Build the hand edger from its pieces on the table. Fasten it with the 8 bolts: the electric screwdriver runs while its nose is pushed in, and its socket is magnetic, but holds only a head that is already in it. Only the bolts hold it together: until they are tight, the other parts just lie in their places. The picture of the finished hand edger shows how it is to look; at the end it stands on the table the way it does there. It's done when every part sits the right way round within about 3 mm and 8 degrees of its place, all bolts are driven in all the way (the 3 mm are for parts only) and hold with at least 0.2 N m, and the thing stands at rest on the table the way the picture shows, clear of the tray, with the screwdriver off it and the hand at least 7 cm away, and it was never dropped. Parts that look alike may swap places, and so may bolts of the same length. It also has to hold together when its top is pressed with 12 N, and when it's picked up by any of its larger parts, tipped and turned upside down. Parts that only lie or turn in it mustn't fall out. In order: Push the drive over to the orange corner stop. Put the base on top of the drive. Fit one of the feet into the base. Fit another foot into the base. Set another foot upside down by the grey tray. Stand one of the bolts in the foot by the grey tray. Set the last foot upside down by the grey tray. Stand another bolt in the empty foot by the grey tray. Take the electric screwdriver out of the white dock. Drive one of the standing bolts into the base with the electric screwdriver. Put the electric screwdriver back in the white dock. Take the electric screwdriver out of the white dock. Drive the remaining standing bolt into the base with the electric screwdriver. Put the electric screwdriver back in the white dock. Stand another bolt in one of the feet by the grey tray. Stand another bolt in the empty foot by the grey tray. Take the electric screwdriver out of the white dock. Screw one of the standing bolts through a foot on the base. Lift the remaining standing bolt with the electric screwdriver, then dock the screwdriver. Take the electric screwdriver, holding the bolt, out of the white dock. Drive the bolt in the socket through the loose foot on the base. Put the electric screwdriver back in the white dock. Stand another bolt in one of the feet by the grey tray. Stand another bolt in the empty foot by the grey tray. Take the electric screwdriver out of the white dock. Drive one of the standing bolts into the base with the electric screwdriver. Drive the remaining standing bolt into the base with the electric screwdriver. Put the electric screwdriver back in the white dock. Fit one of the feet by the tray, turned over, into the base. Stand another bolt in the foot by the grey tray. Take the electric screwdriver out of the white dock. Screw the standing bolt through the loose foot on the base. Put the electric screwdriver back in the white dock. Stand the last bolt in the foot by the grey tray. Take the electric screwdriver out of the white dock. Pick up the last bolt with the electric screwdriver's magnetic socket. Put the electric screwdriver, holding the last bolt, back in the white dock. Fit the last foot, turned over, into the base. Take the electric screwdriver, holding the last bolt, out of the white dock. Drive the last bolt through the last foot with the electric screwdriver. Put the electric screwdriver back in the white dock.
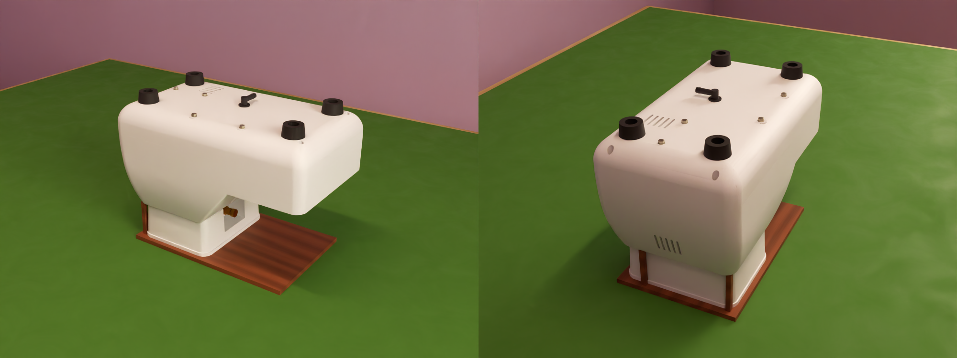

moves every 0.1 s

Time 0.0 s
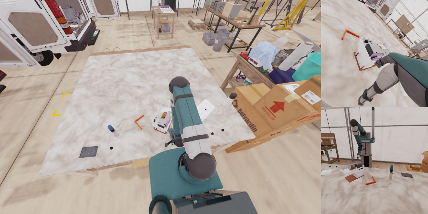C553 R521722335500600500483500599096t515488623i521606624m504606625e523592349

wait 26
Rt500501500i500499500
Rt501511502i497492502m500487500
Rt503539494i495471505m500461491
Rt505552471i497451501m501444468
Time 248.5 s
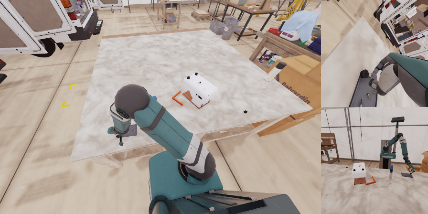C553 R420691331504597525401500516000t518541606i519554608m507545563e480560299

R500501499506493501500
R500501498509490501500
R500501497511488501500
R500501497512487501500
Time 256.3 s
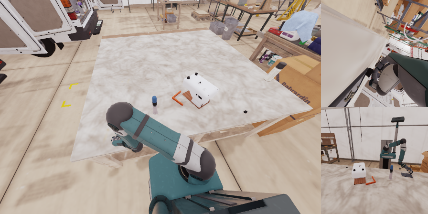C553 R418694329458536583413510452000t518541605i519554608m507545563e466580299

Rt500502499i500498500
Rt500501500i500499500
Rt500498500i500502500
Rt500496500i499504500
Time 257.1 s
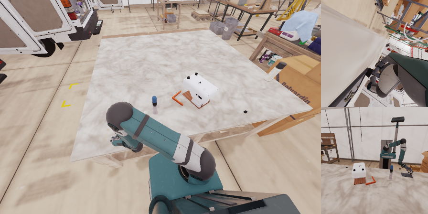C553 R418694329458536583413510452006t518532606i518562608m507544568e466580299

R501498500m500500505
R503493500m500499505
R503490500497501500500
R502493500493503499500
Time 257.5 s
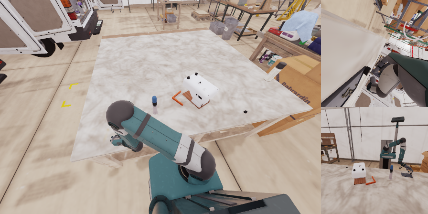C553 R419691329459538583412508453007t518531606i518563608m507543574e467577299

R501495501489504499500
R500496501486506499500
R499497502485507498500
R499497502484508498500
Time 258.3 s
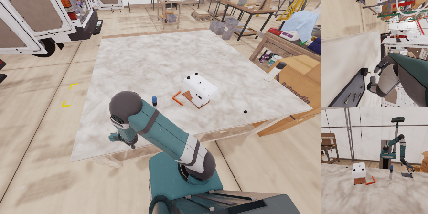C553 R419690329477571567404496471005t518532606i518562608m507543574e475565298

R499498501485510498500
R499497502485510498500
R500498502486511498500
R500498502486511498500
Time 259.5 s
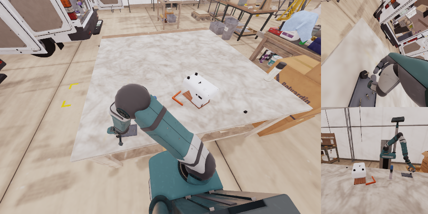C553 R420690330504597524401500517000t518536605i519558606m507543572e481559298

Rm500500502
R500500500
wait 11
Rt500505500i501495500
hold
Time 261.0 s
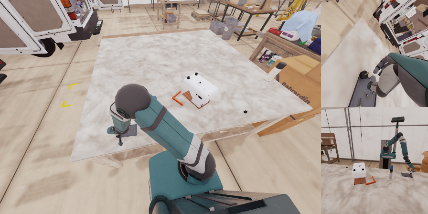C553 R420690330504597524402500517000t518535607i518558608m507543574e481559298

Ri501495500
Ri501495500
Rt500501500i500495500
Rt500501500
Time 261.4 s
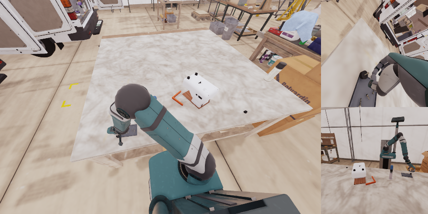C553 R420690330504597524402500517000t518538607i519552608m507543574e481559298

Rt500503500
Rt500504500
R496501501t500500499i500504500
R488503502500499500500t500499499i500504499
R486506502t500501499i501497498
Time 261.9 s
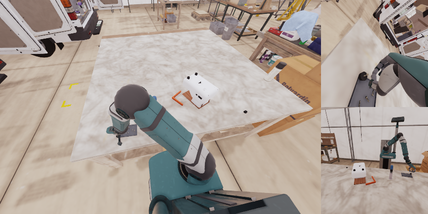C553 R417690330504597524401500517000t518539606i519554608m507543574e480560298

R491509502t500504499i501493498m500500499
R497509500t500506497i501492497m500500497
R500507499t501506497i501494497
R502505498t501506497m500500497
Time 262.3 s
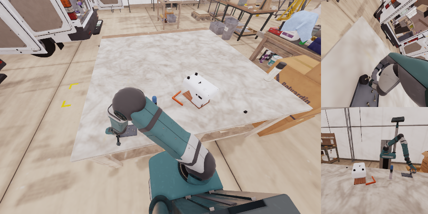C553 R415694331504597524401500516000t517540606i520551607m507543571e477563299

R504502497m500500497
R505500497m500500497
R504500498m500500497
R504500498m500500497
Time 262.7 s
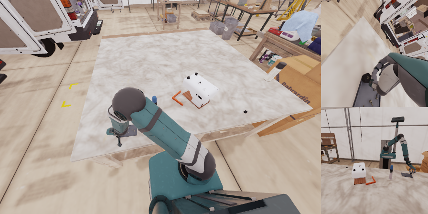C553 R417694330504597524401500516000t518540606i520551607m507543568e477563299

R504500498m500500497
R503498498t501505498i500496498m500500497
R501494499t501506497i500495497m500501498
R501490501t500504498i500496498
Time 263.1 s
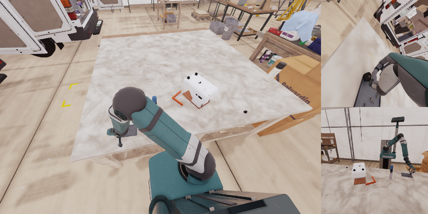C553 R418694329504597524401500516000t518540606i520551607m507543564e478562298

R505488504500501500500t500500499i500502499m500501503
R507490504t500495500i499508500m500499505
Rt500493501i499509500m500499509
Rt500494501
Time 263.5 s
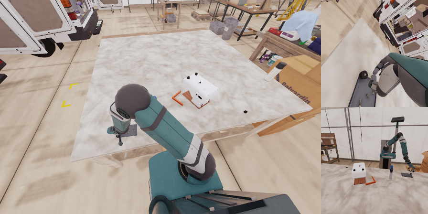C553 R420690330504597524402500517000t517537606i519557607m507543569e481559298

R500500501t500497500
Rm499501502
R500500501500500500500
hold
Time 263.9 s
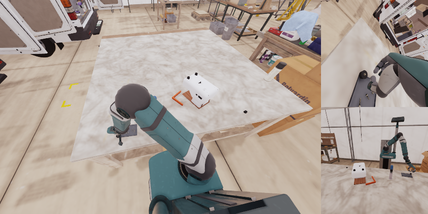C553 R420690330504597524402500517003t517534606i518560608m506544574e481559298

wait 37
Rt500498503i499503504
Rt500489511i497513513
Rt501475517i497530517
Rt498462514i497535512
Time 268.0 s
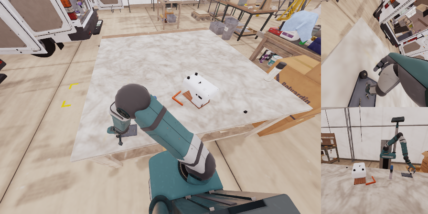C553 R420690330504597524402500517023t518522618i515576622m506544574e481559298

Rt498467506i500527503
Rt498479499i501514498
Ri501506498
hold
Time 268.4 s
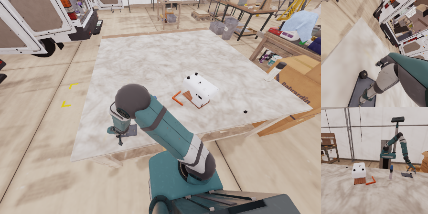C553 R420690330504597524402500517070t516489623i515603625m506544574e481559298

hold
hold
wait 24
R504496503499502500500t500501500i500503499
R510490509499505501500
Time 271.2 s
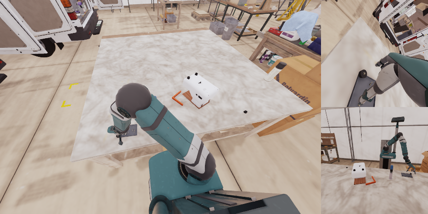C553 R421689331505597523402500519069t516489623i515603625m506544574e482558298

R517482517498508503500t500502501i500501500
R524475524498512503500
R529470530498514504500t500503501i500498501
R531468533498515504500
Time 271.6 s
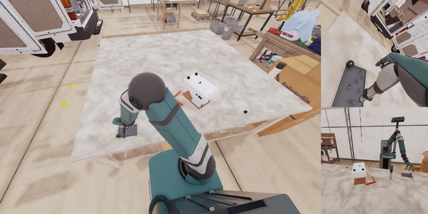C553 R429679340503598520406496534068t516491624i515603625m506544574e491551299

R530469532498515504500t500505501i500496501
R529469531498515504500t500511502i500490502m501500498
R530469531498515504500t500518503i500484503m501500497
R532469531498515504500t500527502i501477502m500500497
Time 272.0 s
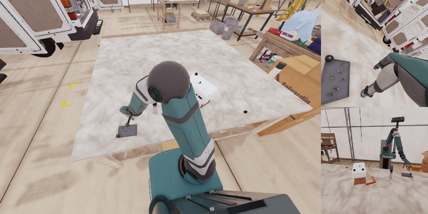C553 R442665353500599516417491554050t516502626i515588628m506544572e504543298

R533469531498515505500t500519501i501485500m500500497
R532470532498515505500t500516499i501486499m500500497
R532471532498515505500t500489498i499513498m500499503
R532470532499515505500t500480497i499521497m500500505
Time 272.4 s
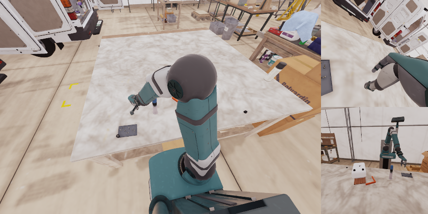C553 R456651367495599513434487574030t516516626i516579628m506543571e516537295

R532468532499514505500t500502498i499498497
R530467531499514505500t499499498i499499498
R529468530499514505500t500503499i500499499m500500499
R532469529500514505500t500491500i500510500m500499500
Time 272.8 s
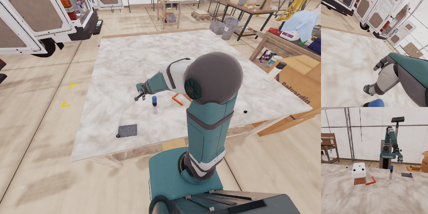C553 R468637379490599513453484587036t515512624i515582625m506544574e524534290

R536472530500515505500t500495500i500505500
R539478531500515505500m500500501
R542485530500516505500t500502500i500497500
R545492527500516506500
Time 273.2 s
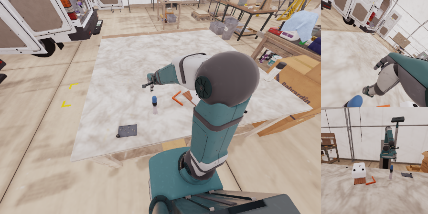C553 R485628392485598515476481595041t515509624i515585626m506543575e529533289

R548495523501516506500t500503500
R550495521501516505500t500512499i501489499m500500498
R551495521501516505500t501520498i502482498m500500497
R553495520502516505500t502530494i503472494m500500497
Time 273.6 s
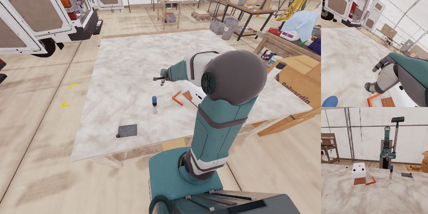C553 R502626400481596520498479598024t516520624i516574625m506544573e532533290

R553495518502516505500t499496501i499503501m500500501
R554494517502515505500t499487502i498512502
R554494515502515505500t499486503i498513503
R554494514502515505500
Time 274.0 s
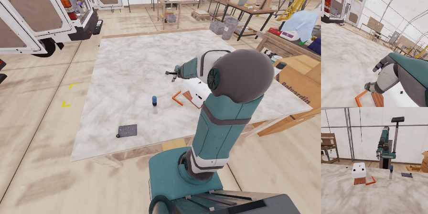C553 R527623408478594528525478594026t515518625i515576626m506543574e536533291

R554494512502515505500t500501500i500498500
R554495510503515505500
R554496508503515505500t500502500
R553496507503514505500
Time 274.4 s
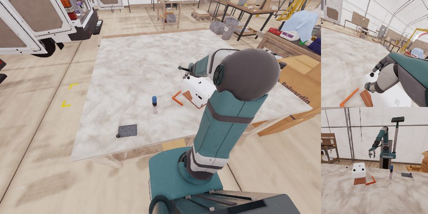C553 R546621412477591535545478587024t515520625i515574625m506543574e540534293

R553495505503514505500
R555494502504514505500
R555494500504514505500
R553496500504514505500
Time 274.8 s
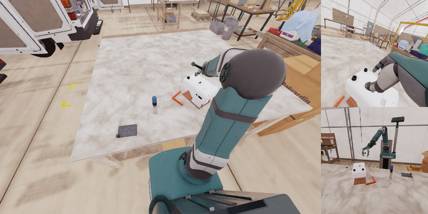C553 R571618414479587546566478572023t515521625i515574625m506543574e544535294

R552500498504513505500
R553504494504514504500
R551512489504513504500
R546522486505513504500
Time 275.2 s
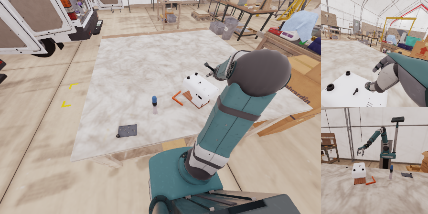C553 R592621411483582555580479556023t515521625i515574625m506543574e549536297

R543530484505513504500
R542534483505512504500
R541534483505512504500
R540532483505512504500
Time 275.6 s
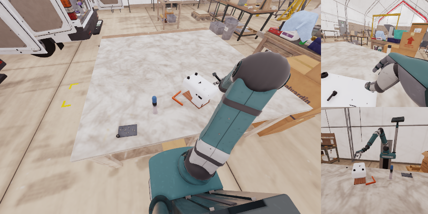C553 R609635405488576563590482539023t515521625i515574625m506543574e557540302

R540531483505511504500
R541530483505511503500
R541529483505511503500
R541530483505511504500
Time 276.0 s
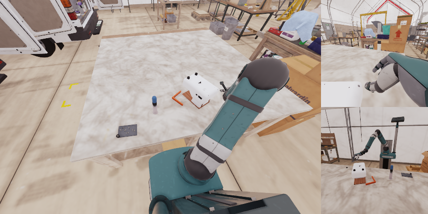C553 R626647398495571570596484523023t515521625i515574625m506543574e567547309

R540532483506511504500
R539534483506511503500
R538533483506510503500
R538531483506510503500
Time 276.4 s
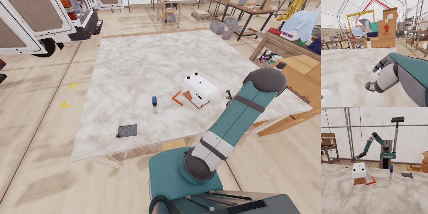C553 R642662392503564577599489506023t515521625i515574625m506543574e579557314

R539530482506510502500
R540530482506510502500
R540530482506510502500
R539530483506510503500
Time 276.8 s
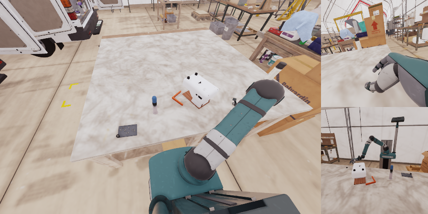C553 R659675385512557581599493491023t515521625i515574625m506543574e591570316

R539530484507509502500
R540531483507509502500
R539531481506509502500
R537529482506508502500
